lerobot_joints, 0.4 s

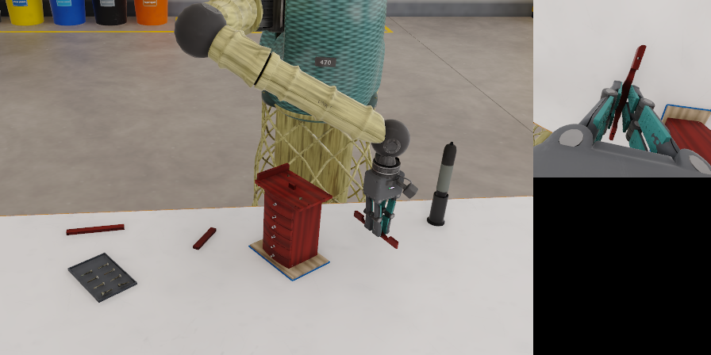R joints 99 12 63 102 -87 -64 54, 639 132 82, 0 0 -100, 55 -83 1, 13. Torso joints 673. Base. Camera 1823 -93 854, -87 -4 -49, -6 100 3
{"j1.pos": 98.7, "j2.pos": 11.9, "j3.pos": 63.2, "j4.pos": 102.2, "j5.pos": -86.7, "j6.pos": -64.1, "j7.pos": 54.1, "grip.pos": 12, "t1.pos": 673.0, "forward.pos": 0.0, "left.pos": 0.0, "turn_left.pos": 0.0}

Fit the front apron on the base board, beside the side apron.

{"j1.pos": 100.9, "j2.pos": 13.0, "j3.pos": 65.6, "j4.pos": 103.4, "j5.pos": -84.4, "j6.pos": -66.6, "j7.pos": 35.7, "grip.pos": 0, "t1.pos": 667.9, "forward.pos": -0.1, "left.pos": 0.0, "turn_left.pos": 0.0}
